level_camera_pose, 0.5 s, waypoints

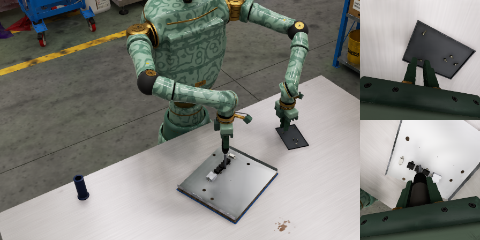R 115 1213 1302, 1 100 2, 0 2 -100, 29. L 398 1341 1524, 0 100 0, 42 0 -91, 15. Base. Camera 1380, -4 64 77, 100 5 0
R529803575501600502500502400029 L599835631500600500542500409015 B500500500

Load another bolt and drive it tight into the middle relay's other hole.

R529804575501600502500502400000
